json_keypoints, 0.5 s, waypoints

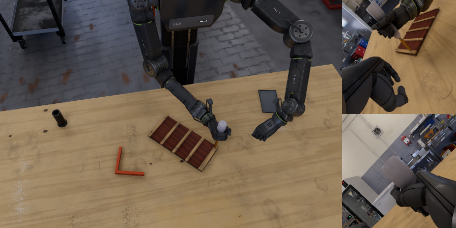R 572 94 189, 52 85 6, 84 -52 12, 0, tips 30 55 86, 16 30 59, 4 29 59, -7 25 56, -18 25 54. L 564 231 125, 0 0 -100, -26 97 0, 4, tips 15 -27 90, 15 -52 92, 5 -36 62, -9 -34 56, -18 -33 50. Base. Camera 1076 -270 1200, -54 11 -84, 18 98 1
{"right": {"points": [510.0, -8.7, 182.3, 563.7, 98.9, 188.1, 580.6, 88.5, 190.6], "thumb": [29.8, 54.8, 85.7], "index": [16.4, 30.4, 59.1], "middle": [4.4, 29.1, 59.0], "ring": [-7.5, 25.5, 55.6], "little": [-17.9, 24.5, 53.6]}, "left": {"points": [564.3, 230.8, 244.7, 561.0, 242.7, 124.7, 567.4, 219.3, 124.7], "thumb": [14.8, -27.0, 90.4], "index": [15.0, -51.5, 91.9], "middle": [5.3, -36.3, 62.2], "ring": [-8.5, -33.7, 55.5], "little": [-17.6, -33.2, 50.3]}, "base": [0.0, 0.0, 0.000]}

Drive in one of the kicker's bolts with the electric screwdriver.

{"right": {"points": [510.5, -8.3, 178.1, 564.4, 99.2, 183.3, 581.3, 88.8, 185.8], "thumb": [27.9, 61.1, 81.4], "index": [17.9, 39.3, 46.1], "middle": [5.4, 38.1, 47.0], "ring": [-8.9, 36.7, 42.4], "little": [-17.9, 33.2, 38.7]}, "left": {"points": [564.3, 230.7, 245.0, 561.0, 242.7, 125.0, 567.4, 219.1, 125.0], "thumb": [14.9, -27.1, 90.4], "middle": [5.4, -36.3, 62.3], "little": [-17.5, -33.2, 50.4]}}
